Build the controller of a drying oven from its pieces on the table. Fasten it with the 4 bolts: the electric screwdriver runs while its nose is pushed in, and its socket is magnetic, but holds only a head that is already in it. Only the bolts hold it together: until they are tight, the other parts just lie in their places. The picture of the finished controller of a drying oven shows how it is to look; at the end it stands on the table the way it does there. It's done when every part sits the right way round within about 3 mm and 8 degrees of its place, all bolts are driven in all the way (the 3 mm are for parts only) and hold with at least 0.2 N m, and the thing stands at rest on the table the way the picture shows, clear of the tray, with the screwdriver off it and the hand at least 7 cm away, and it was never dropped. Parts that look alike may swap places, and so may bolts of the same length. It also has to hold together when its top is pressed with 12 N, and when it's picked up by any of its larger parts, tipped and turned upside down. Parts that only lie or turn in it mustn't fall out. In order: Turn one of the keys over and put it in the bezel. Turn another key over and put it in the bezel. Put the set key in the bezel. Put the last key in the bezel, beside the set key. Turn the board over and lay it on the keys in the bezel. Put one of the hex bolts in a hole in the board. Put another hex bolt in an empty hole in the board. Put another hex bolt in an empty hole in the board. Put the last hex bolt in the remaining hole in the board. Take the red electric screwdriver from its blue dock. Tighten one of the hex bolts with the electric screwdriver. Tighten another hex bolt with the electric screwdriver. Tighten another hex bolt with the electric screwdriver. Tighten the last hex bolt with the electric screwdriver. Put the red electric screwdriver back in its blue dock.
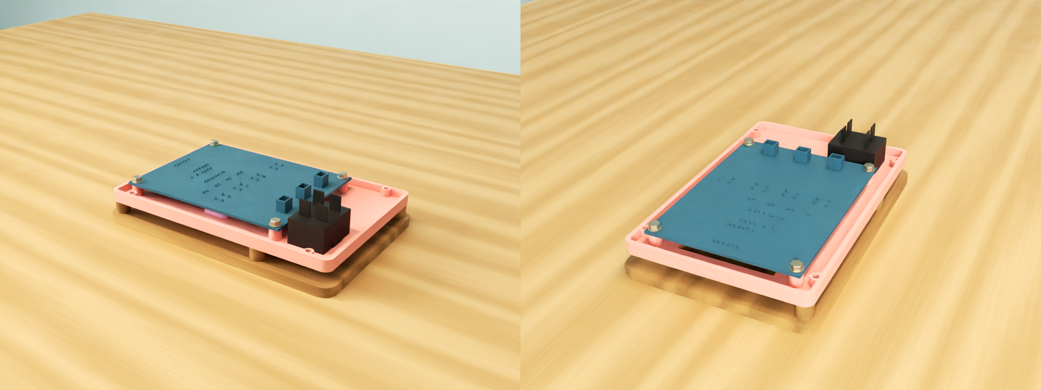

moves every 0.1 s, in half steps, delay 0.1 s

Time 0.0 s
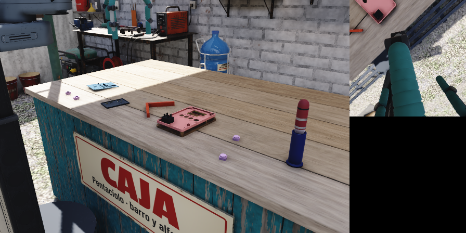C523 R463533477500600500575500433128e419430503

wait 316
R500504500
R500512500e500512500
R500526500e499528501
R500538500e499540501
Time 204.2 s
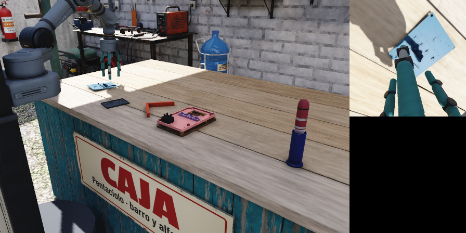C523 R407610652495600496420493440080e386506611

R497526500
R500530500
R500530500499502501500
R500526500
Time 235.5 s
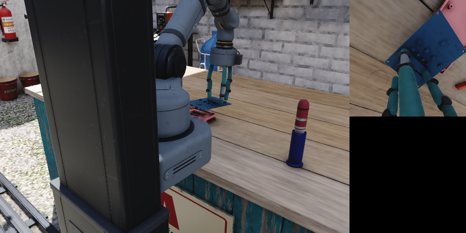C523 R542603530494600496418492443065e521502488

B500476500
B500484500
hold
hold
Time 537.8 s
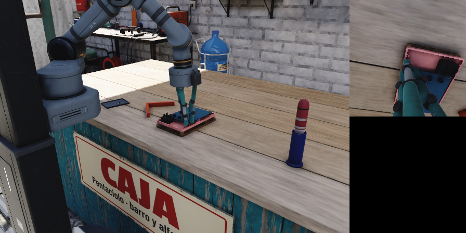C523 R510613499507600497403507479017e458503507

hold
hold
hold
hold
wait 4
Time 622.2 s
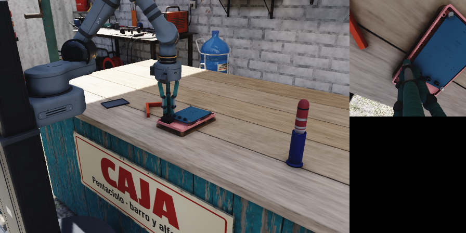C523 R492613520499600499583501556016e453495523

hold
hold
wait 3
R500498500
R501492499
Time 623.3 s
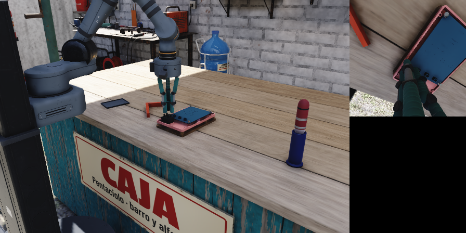C523 R492608520499600500583501556016e451494523

R500448500
R501460501
R500476503
R500490503
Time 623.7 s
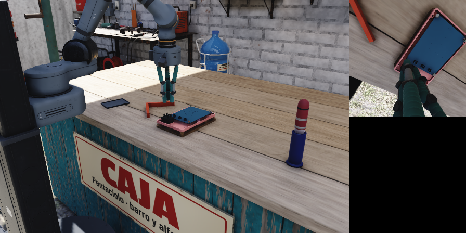C523 R492599520499600499583501556016e445489523

hold
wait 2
B500499500
B500494500
B500486500
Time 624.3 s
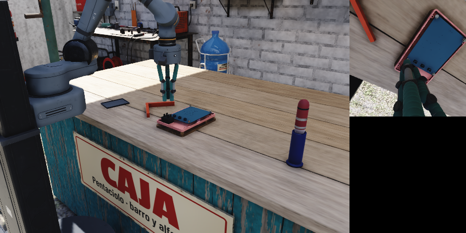C523 R492597520499600499583501556016e445489523

B500475500
B500465499
B500456499
B500448499
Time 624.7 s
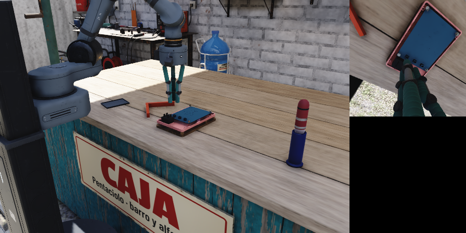C523 R498597515499600499583501556016e452489516

B500441500
B500437500
B500435499
B500434499
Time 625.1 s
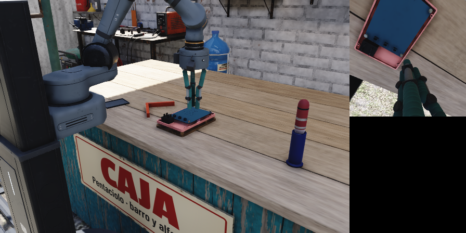C523 R518597497499600499583501555016e471489499

B500434499
B500436499
B500440499
B500445500
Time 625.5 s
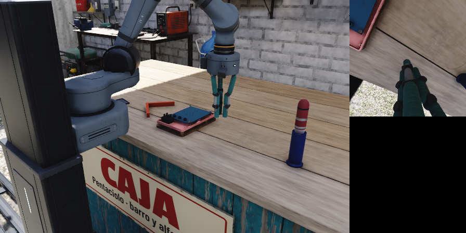C523 R540597477499600500583501555016e493489479

B501452500
B501459499
R500500503 B500468499
B500478500
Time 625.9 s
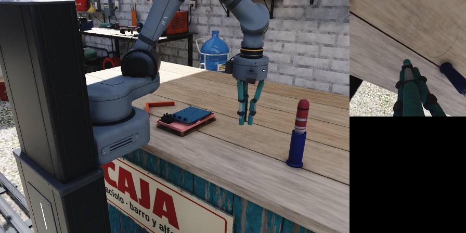C523 R556598462499600500583501555016e509489465

B500489500
hold
hold
hold
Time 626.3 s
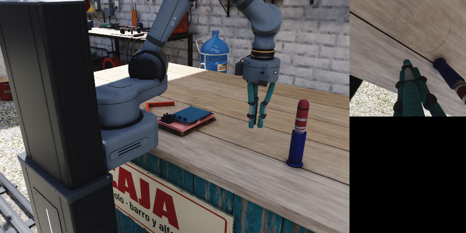C523 R561597458499600500583501555016e514489460

hold
hold
hold
hold
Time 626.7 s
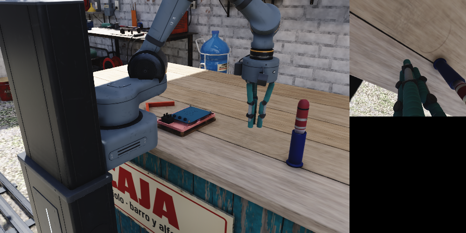C523 R560597458499600499583501555016e513489461

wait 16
R501496499500500500530
R503488497500502500500
R506472494500506500500
R514448494500510500500
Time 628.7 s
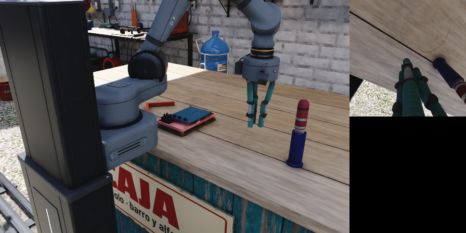C523 R561596458499600499584501555026e513489460

R521428493500514500500
R523416489500518500500
R525410486500520500500
R531408483500524500500
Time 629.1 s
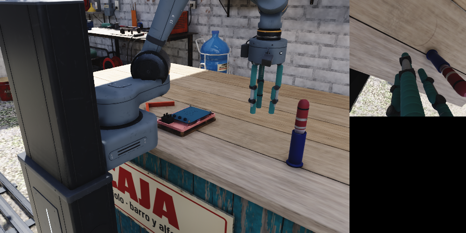C523 R565582456499600499589501546046e510486459

R535410482500528500500
R538414479501534501500
R544426473501540501500
R555444470500544500500
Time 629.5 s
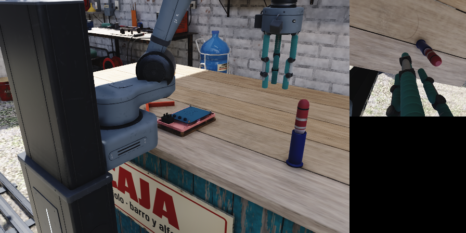C523 R572562452500600499597500526046e513486455

R562472469500546500500
R557508469500544500500
R545536472501538499500
R533550482501526499500
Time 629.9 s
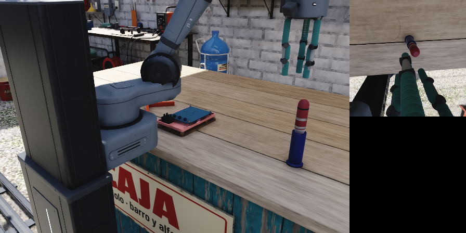C523 R584555445499600499600501493046e526490450

R520550492501514499500
R511538497
R506522500499502499500
hold
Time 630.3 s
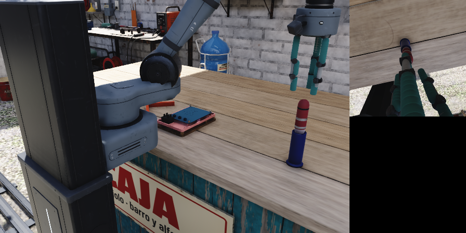C523 R589564442499600500598501480046e531494449

R500502500
hold
hold
hold
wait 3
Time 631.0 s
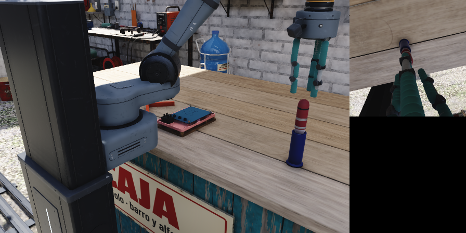C523 R589566442500600500598500480046e531494449

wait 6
R500502500
R500508500
R499516499
R499530499
R501544499e500512508
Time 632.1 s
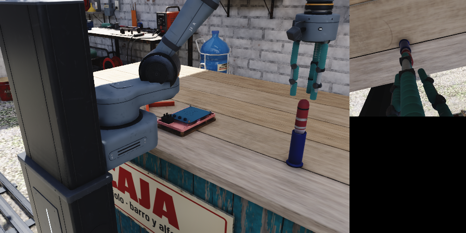C523 R589568442500600500598500480046e531494449

R503556500
R504562501
R503560500
R501550499
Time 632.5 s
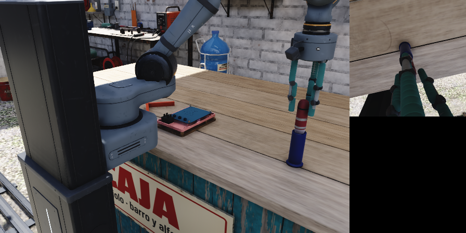C523 R589581442499600500598501480046e532497451

R499532501
R497516500
hold
R500500500501500499500
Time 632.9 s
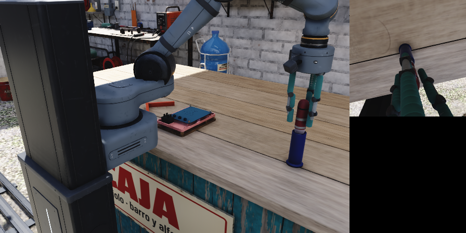C523 R589587442499600500598500480046e533499451

hold
R500500497500500500460
R500500500500500500460
R500500500500500500460
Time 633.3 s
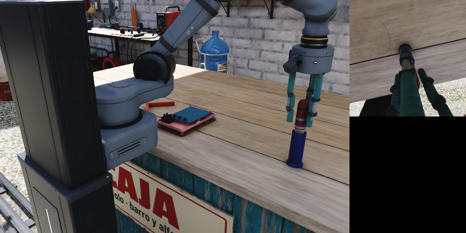C523 R589587442500600500598500480044e533499451

R500500500500500500461
hold
hold
hold
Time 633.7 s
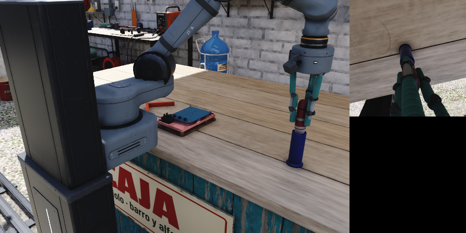C523 R589587442500600500598500480031e533499451

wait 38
R500498500
R500488500
R499474499
R497454497
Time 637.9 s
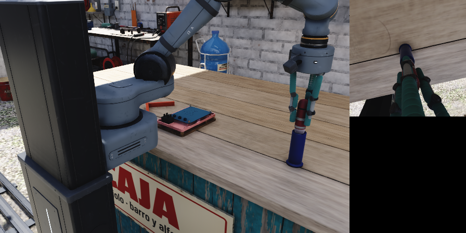C523 R589587442500600500598500480031e533498451

R499438499
R500424500
R501418501500500500500
R501416501
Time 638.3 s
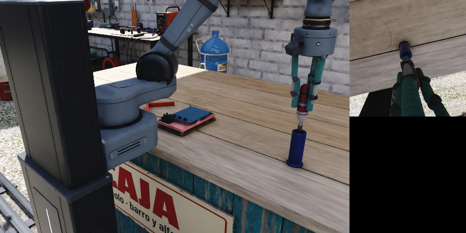C523 R589574442500600500598500479031e531495450

R497424506
R487440518
R476458535
R460480556
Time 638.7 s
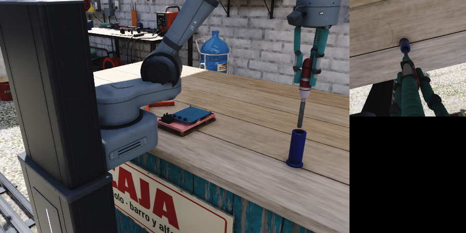C523 R588558443501600500598500479031e529492449

R450496572
R449504579e450492549
R452510582
R450514583
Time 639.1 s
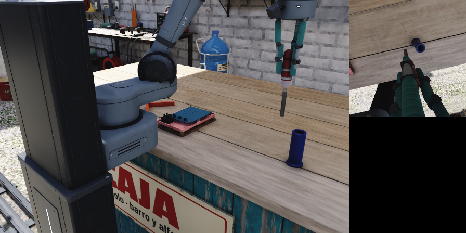C523 R578556458501600500598499480031e519489457

R448516583
R445512583
R442506583
R443506585
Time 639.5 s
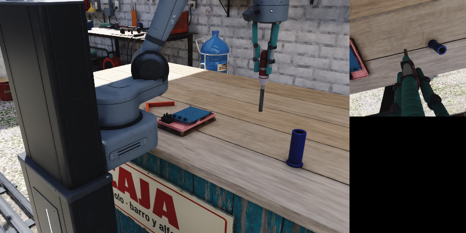C523 R567559476501600500598499479031e509487467

R446508585
R446512585
R446512585
R446514582
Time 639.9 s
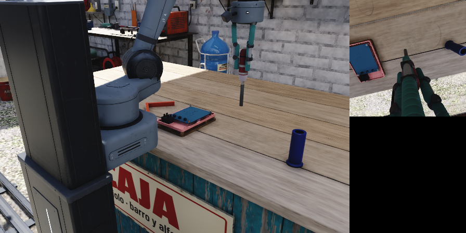C523 R555561495501600500598499479031e500486474

R449516579
R450516581
R453514578
R457516571e480512540
